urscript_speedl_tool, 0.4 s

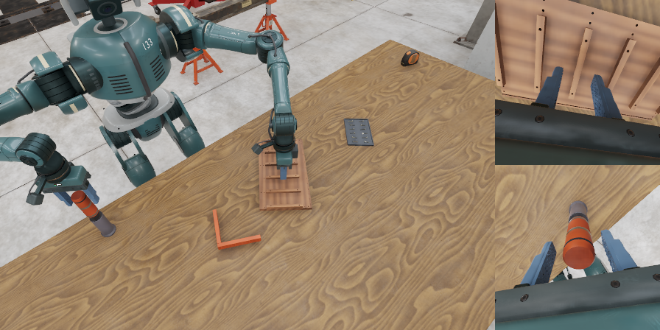R -511 671 463, 0 100 0, -100 0 -6, 64. L 64 796 638, 0 100 0, 1 0 100, 40. Base. Camera 851, -5 76 64, 100 7 0

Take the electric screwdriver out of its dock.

speedl(in_tool([0.001, -0.002, 0.064, 0.00, 0.00, 0.00]), a=5) # right
rq_move(107) # right
speedl(in_tool([0.000, 0.000, 0.000, 0.00, 0.00, 0.00]), a=5) # left
rq_move(162) # left
set_base([0.000, 0.000, 0.000])
